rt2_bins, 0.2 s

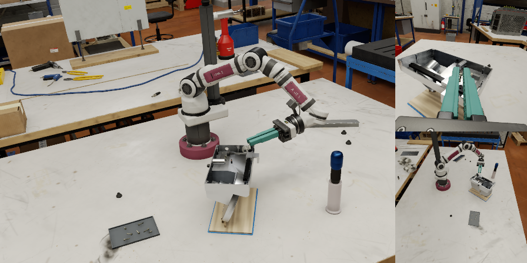R 395 42 211, -5 -99 -13, -100 5 0, 6. Camera 1382 -471 818, -85 29 -45, 37 92 -10

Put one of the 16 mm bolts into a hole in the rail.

0 128 128 125 128 128 128 255
